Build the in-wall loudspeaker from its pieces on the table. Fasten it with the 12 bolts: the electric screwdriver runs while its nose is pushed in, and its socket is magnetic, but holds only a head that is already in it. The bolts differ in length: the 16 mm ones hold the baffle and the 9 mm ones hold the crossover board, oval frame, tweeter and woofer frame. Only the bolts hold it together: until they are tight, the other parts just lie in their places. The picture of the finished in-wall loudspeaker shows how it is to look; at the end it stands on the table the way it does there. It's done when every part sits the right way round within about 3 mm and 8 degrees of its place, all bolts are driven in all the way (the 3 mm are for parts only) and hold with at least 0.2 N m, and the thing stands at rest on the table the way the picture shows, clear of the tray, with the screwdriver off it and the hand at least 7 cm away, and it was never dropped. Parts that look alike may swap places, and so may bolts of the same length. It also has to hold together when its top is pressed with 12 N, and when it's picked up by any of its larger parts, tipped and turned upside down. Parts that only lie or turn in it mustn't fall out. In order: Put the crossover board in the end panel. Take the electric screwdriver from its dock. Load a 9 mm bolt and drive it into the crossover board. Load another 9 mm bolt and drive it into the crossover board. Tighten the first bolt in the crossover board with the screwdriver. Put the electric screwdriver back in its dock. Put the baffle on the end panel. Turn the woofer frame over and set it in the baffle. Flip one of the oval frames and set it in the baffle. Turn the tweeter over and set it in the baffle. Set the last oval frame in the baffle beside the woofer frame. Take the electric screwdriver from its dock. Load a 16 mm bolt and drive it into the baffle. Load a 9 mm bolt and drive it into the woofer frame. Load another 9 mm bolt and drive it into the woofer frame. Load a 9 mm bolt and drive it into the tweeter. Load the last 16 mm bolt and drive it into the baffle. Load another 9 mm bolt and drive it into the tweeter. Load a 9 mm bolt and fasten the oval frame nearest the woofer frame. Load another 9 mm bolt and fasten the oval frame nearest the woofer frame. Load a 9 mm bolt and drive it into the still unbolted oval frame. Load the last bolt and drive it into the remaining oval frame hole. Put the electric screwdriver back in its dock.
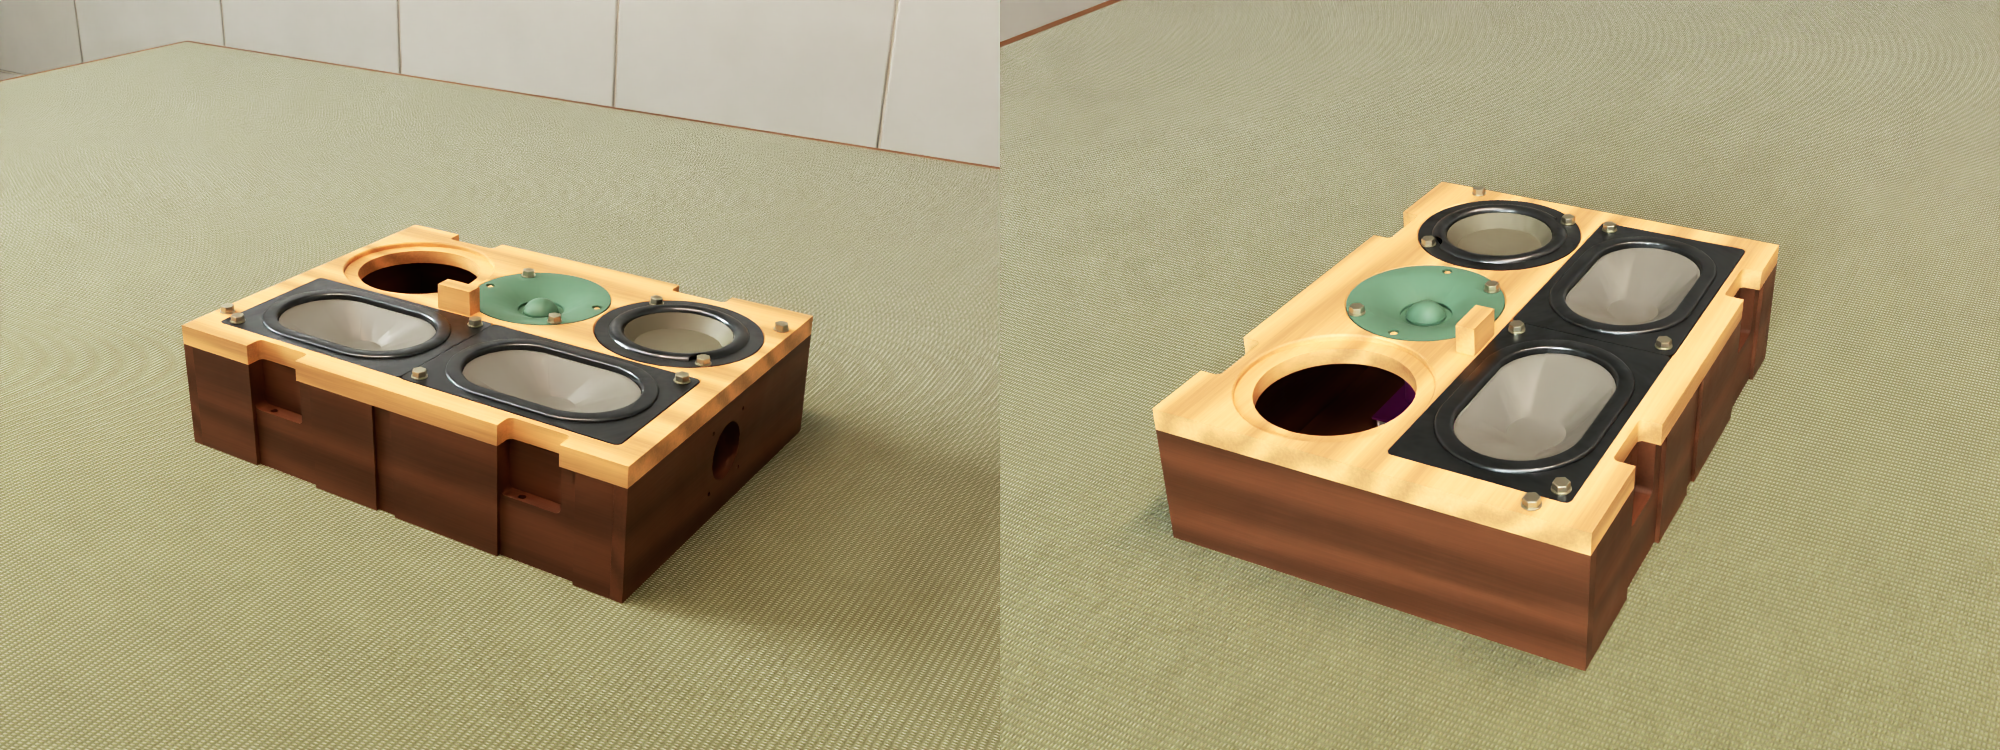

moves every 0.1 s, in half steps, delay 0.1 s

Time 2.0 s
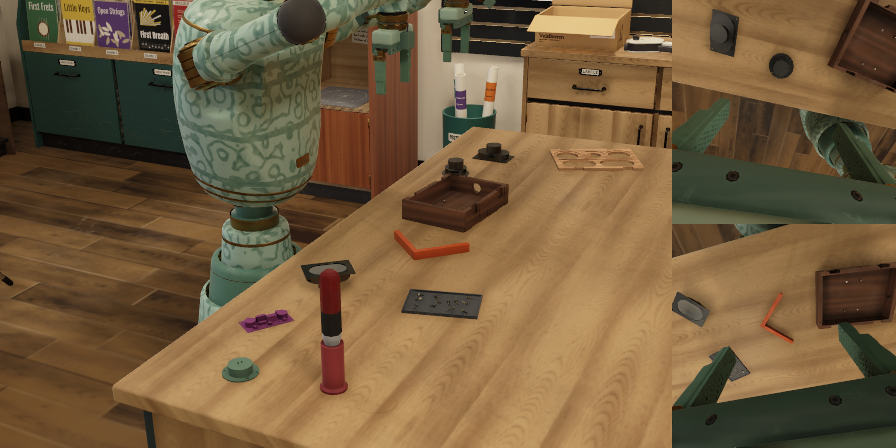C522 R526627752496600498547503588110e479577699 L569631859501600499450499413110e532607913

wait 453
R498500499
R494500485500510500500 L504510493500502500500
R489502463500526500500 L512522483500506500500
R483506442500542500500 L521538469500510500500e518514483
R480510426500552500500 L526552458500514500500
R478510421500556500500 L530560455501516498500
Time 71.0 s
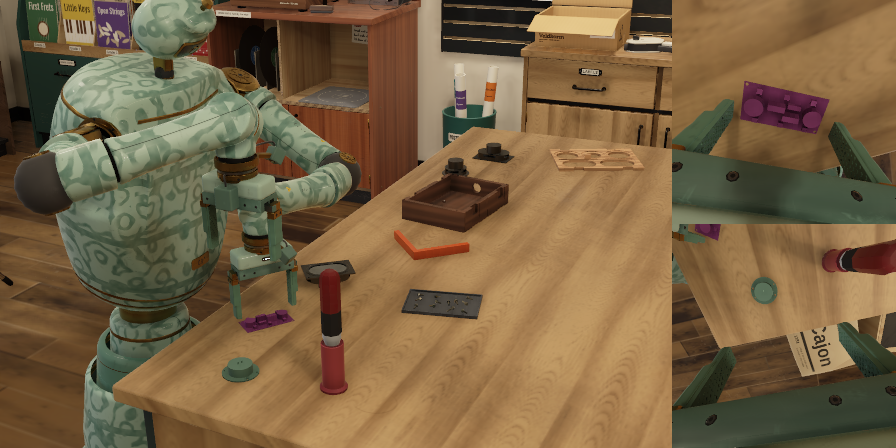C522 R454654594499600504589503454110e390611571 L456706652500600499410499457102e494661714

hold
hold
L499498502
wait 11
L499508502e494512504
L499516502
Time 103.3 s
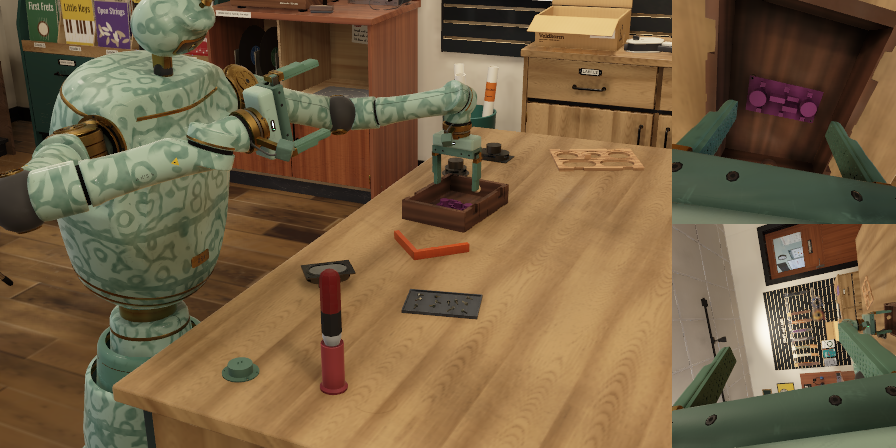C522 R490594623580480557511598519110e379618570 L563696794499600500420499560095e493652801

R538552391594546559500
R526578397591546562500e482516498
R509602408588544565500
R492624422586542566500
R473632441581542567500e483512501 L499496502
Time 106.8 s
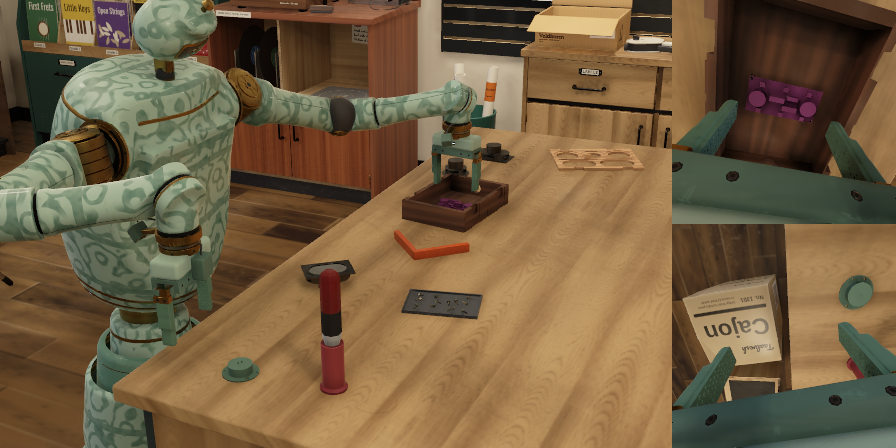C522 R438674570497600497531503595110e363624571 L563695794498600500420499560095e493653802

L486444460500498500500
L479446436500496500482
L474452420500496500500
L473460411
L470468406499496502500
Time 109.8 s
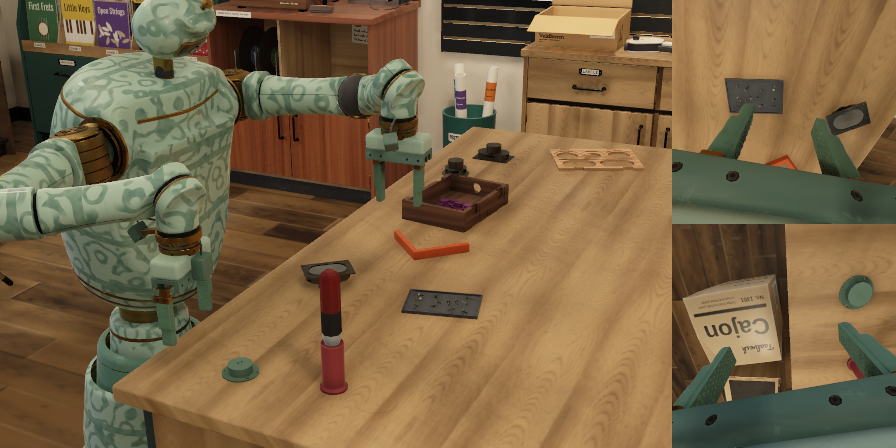C522 R437674570497600497531503595110e363624571 L520652652498600501411498545062e505620718

L494494481
hold
L501498498
hold
hold
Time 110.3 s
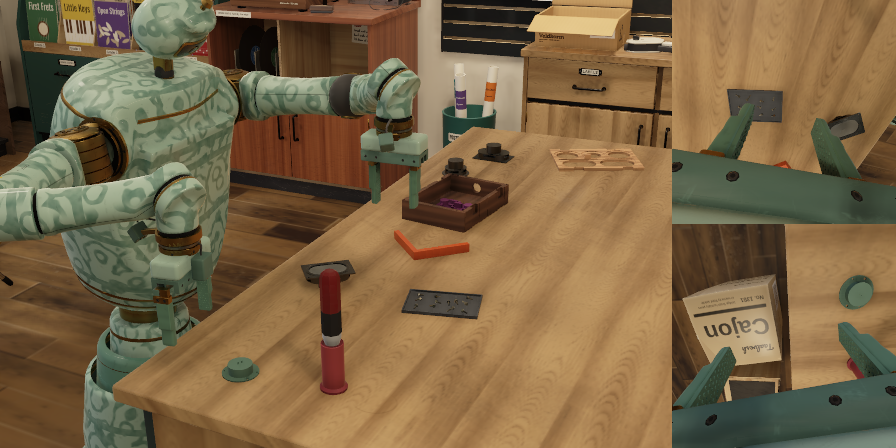C522 R437674570497600497531503595110e363624571 L519650647499600500410499544062e502618712

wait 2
B500497500
B500489500
B500480500
B500471500
B500462500
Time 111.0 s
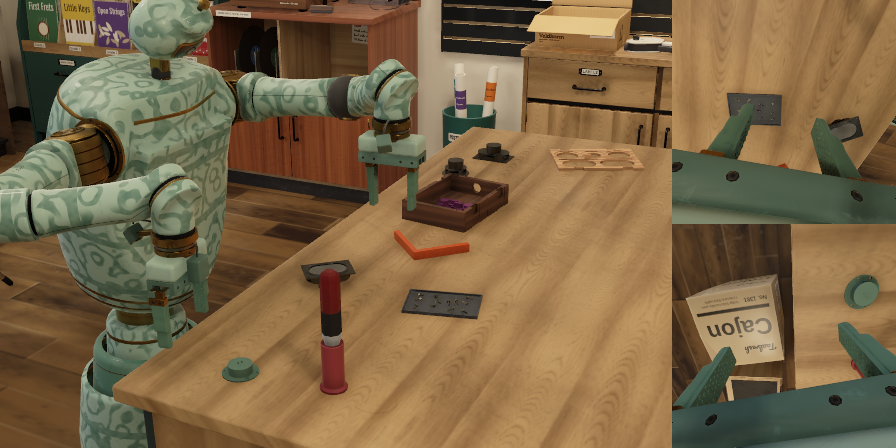C522 R435674565497600497531504595110e360624564 L516650641499600500410499544062e498618705

B500455500
B500451500
B500448500
B500446501
B500447501
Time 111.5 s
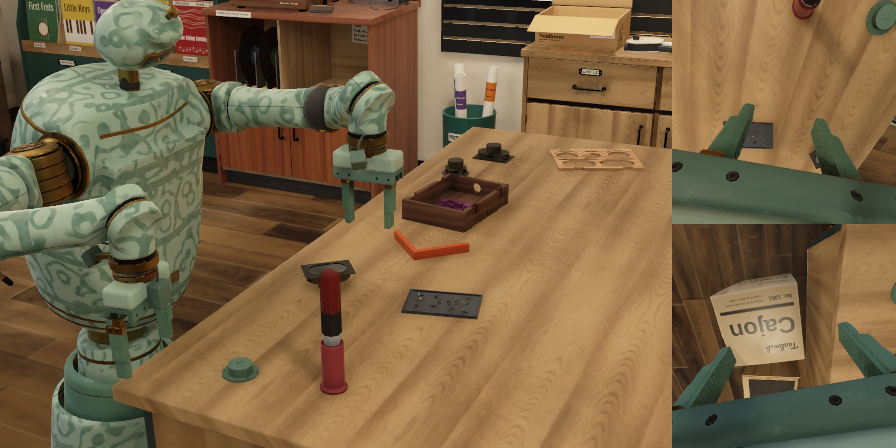C522 R423674543497600497531503595110e347624540 L504650619499600500410499544062e485618682

B499449500
B499454500
B500461500
B500467500
B500477500
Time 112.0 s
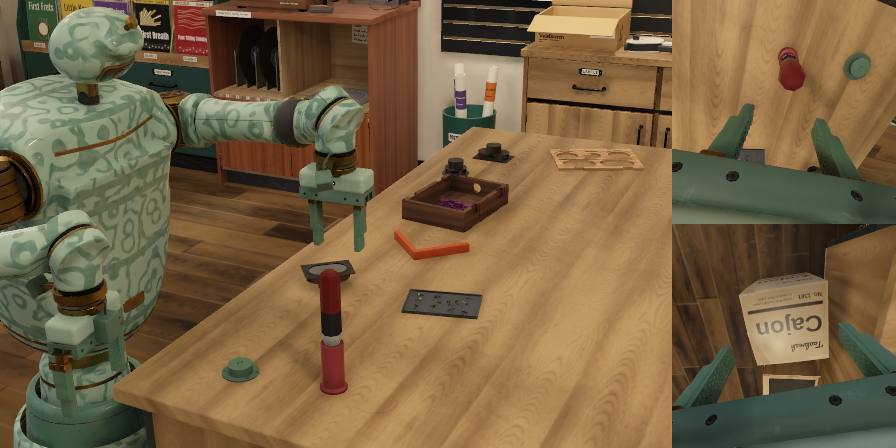C522 R411674521497600498530503595110e336624520 L492650597499600500410499544062e474618662

B500486500
hold
hold
hold
hold
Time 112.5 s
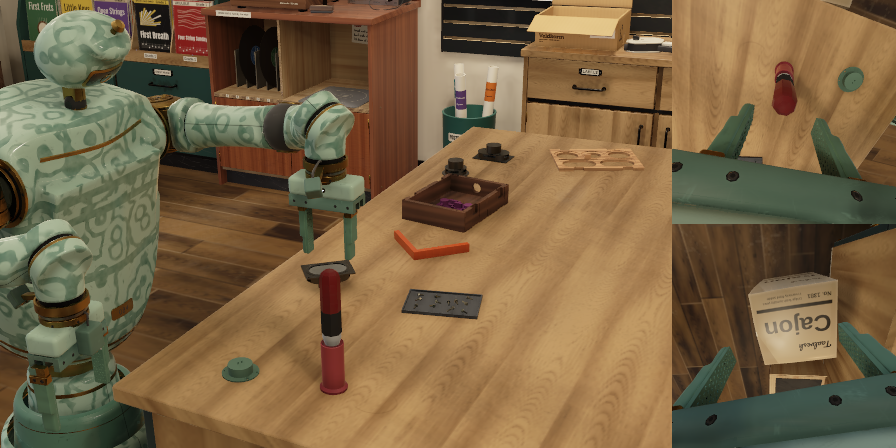C522 R409674517497600498530503595110e335624517 L490650593499600500410499544062e473618658

hold
hold
hold
hold
hold
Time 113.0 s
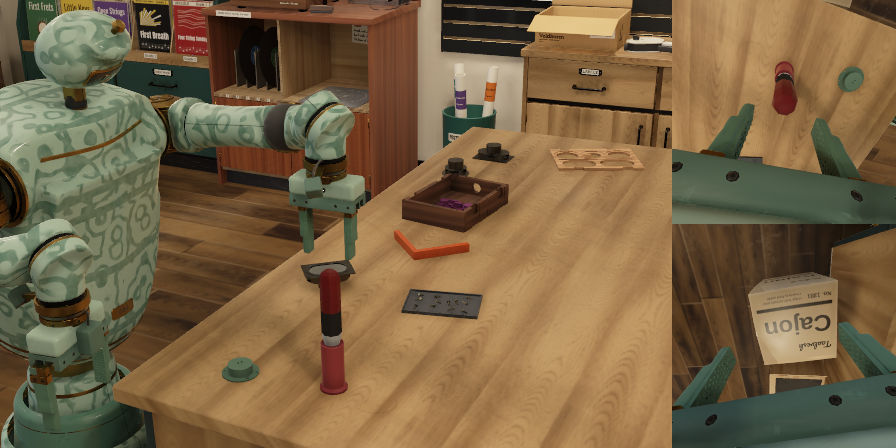C522 R409674517497600497530503595110e335624517 L490650593499600500410499544062e473618658

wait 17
L497504501500500500488
L498522499500498500500
L496544499
L498566499
L500576500
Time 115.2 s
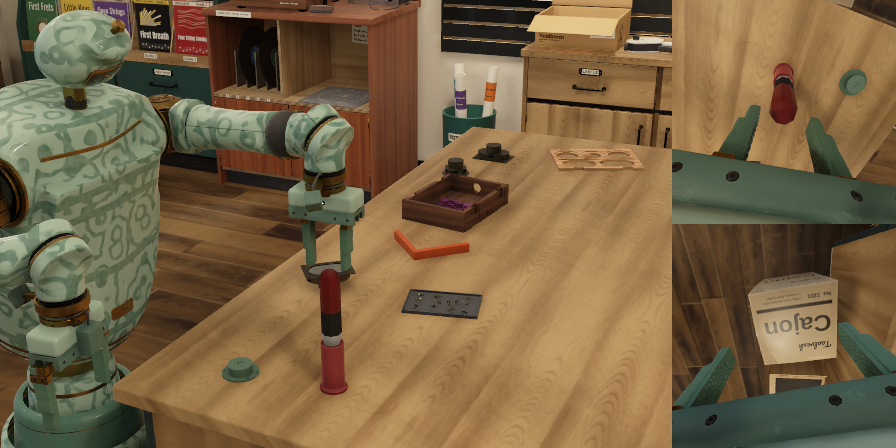C522 R409674517497600498530503595110e335624517 L489657593499600500410499543050e473622659

L497578501498500499500
L497570501
L500554500
L500536500
L499518502
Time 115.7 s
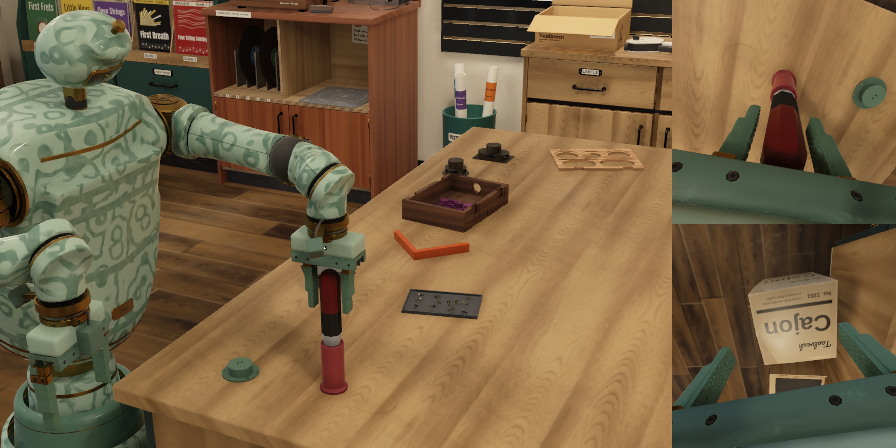C522 R409674517497600497530503595110e335624517 L490675593499600499410499543050e474635661

L499504502
hold
L498500499500500500468
hold
hold
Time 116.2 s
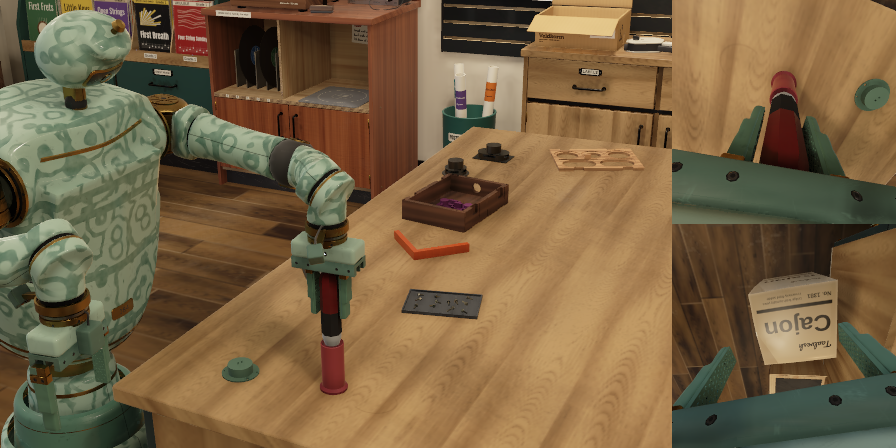C522 R409674517497600497530503595110e335624517 L489677593499600499410499543031e474636661

hold
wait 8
R501500503500496500472 L499496502
R511504510500476500500 L499478502
R523508520500452500460 L499456502
R527508526502442501500 L499436502
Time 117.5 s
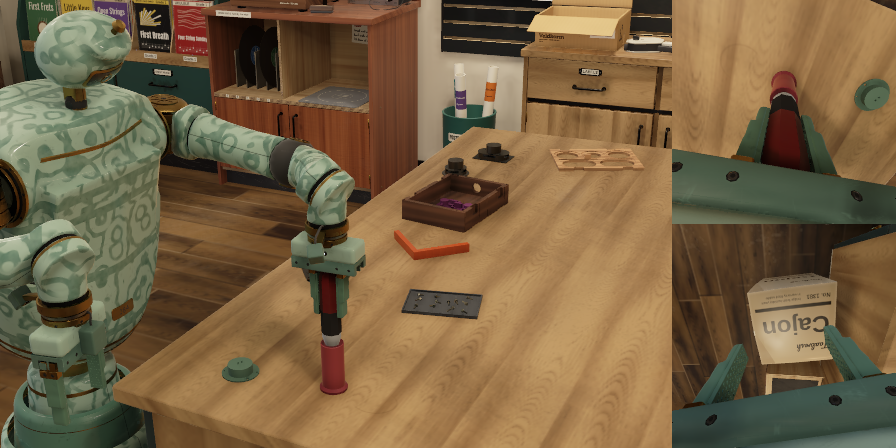C522 R411675518497600497518503598067e337624516 L489674593499600499410499543031e474634661

R529510526502440501470 L499430502
R529512526503438499500 L498428499
R529510526503436499485 L498430499
R531510527503434499500 L500428500
R533512528501432498500 L499430502500498500500
